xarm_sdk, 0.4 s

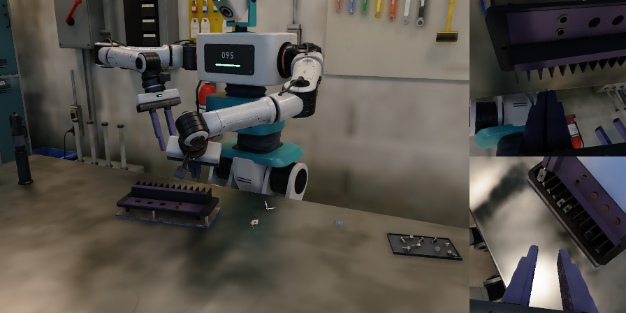R 397 -44 162, 7 33 -94, 90 -42 -9, 28. L 450 109 119, -58 -47 -67, 52 -84 14, 1. Base. Camera 1260 807 495, -78 -55 -29, -57 82 0
right.set_servo_cartesian([396.6, -44.4, 161.8, -174.8, -19.0, 63.1])
right.set_gripper_position(186)
left.set_servo_cartesian([450.5, 109.4, 118.6, 168.3, 47.0, 23.0])
left.set_gripper_position(8)
base.move(0.0, 0.0, 0.0)

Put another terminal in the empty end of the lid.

right.set_servo_cartesian([408.0, -14.5, 168.8, -182.3, -6.2, 47.2])
left.set_servo_cartesian([447.0, 32.0, 116.8, 173.0, 56.7, 38.4])
left.set_gripper_position(3)
base.move(-0.2, 0.0, 0.0)
